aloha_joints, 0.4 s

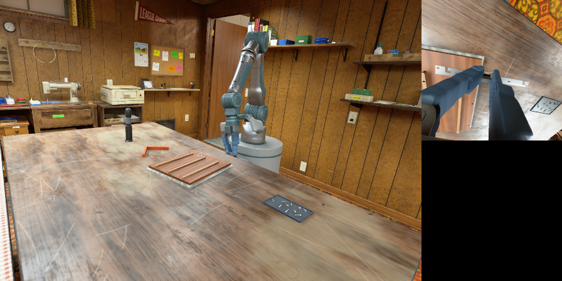R joints -19 12 133 19 33 -5, 380 167 840, -1 18 -98, -15 97 18, 17. Torso joints 54. Base. Camera 1193 897 1213, -64 -71 -28, -75 65 7
[-0.333, 0.206, 2.326, 0.331, 0.575, -0.091, 0.19, 0.054, 0.000, 0.000, 0.000]

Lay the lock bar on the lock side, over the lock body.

[-0.084, 0.232, 2.294, 0.325, 0.639, -0.382, 0.16, 0.054, 0.000, 0.000, 0.000]
